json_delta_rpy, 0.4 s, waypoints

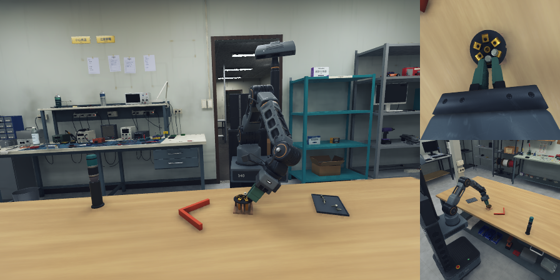R 547 -8 55, -5 -58 -81, -100 8 0, 11. Base. Camera 1251 -54 369, -98 -14 -15, -14 99 -4

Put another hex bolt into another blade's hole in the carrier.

{"arm": {"grip": 0.28}}
